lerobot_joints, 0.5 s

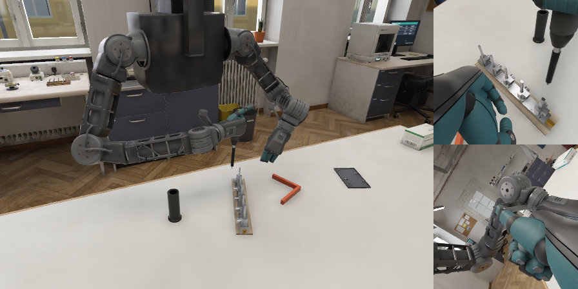R joints 11 31 -54 120 108 -44 16, 221 111 300, -76 64 3, 64 76 -2, 0, tips 65 96 80, 22 33 66, 5 31 60, -11 32 64. L joints 1 44 -20 123 67 -85 -8, 320 175 143, -45 -2 -89, -53 81 25, 0, tips 18 -35 106, 18 -58 108, 6 -43 74, -10 -40 66. Torso joints 416. Base. Camera 997 -493 685, -74 49 -46, 55 84 1
{"right_j1.pos": 11.5, "right_j2.pos": 30.6, "right_j3.pos": -53.7, "right_j4.pos": 120.2, "right_j5.pos": 107.5, "right_j6.pos": -43.6, "right_j7.pos": 16.1, "right_grip.pos": 0, "right_thumb_x.pos": 64.8, "right_thumb_y.pos": 95.5, "right_thumb_z.pos": 79.6, "right_index_x.pos": 21.7, "right_index_y.pos": 33.3, "right_index_z.pos": 66.0, "right_middle_x.pos": 4.6, "right_middle_y.pos": 31.1, "right_middle_z.pos": 59.8, "right_ring_x.pos": -11.2, "right_ring_y.pos": 31.6, "right_ring_z.pos": 64.4, "left_j1.pos": 0.6, "left_j2.pos": 43.8, "left_j3.pos": -20.0, "left_j4.pos": 123.3, "left_j5.pos": 67.2, "left_j6.pos": -84.9, "left_j7.pos": -8.0, "left_grip.pos": 0, "left_thumb_x.pos": 17.5, "left_thumb_y.pos": -35.5, "left_thumb_z.pos": 106.2, "left_index_x.pos": 18.3, "left_index_y.pos": -58.3, "left_index_z.pos": 107.7, "left_middle_x.pos": 6.1, "left_middle_y.pos": -43.5, "left_middle_z.pos": 74.1, "left_ring_x.pos": -9.8, "left_ring_y.pos": -40.1, "left_ring_z.pos": 66.0, "t1.pos": 416.0, "forward.pos": 0.0, "left.pos": 0.0, "turn_left.pos": 0.0}

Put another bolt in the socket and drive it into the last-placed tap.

{"right_j1.pos": 10.2, "right_j2.pos": 27.9, "right_j3.pos": -55.4, "right_j4.pos": 113.9, "right_j5.pos": 108.6, "right_j6.pos": -45.5, "right_j7.pos": 7.6, "right_grip.pos": 0, "right_thumb_x.pos": 63.1, "right_thumb_y.pos": 96.4, "right_thumb_z.pos": 79.7, "right_index_x.pos": 21.5, "right_index_y.pos": 36.0, "right_index_z.pos": 61.8, "right_middle_x.pos": 4.7, "right_middle_y.pos": 34.6, "right_middle_z.pos": 57.1, "right_ring_x.pos": -11.6, "right_ring_y.pos": 34.4, "right_ring_z.pos": 59.7, "left_j1.pos": 0.6, "left_j2.pos": 43.8, "left_j3.pos": -20.0, "left_j4.pos": 123.3, "left_j5.pos": 67.1, "left_j6.pos": -84.9, "left_j7.pos": -7.9, "left_grip.pos": 0, "left_thumb_x.pos": 17.6, "left_thumb_y.pos": -35.5, "left_thumb_z.pos": 106.2, "left_index_x.pos": 18.1, "left_index_y.pos": -57.9, "left_index_z.pos": 107.7, "left_middle_x.pos": 5.7, "left_middle_y.pos": -43.5, "left_middle_z.pos": 74.0, "left_ring_x.pos": -9.8, "left_ring_y.pos": -40.1, "left_ring_z.pos": 65.6, "t1.pos": 416.0, "forward.pos": 0.0, "left.pos": 0.0, "turn_left.pos": 0.0}
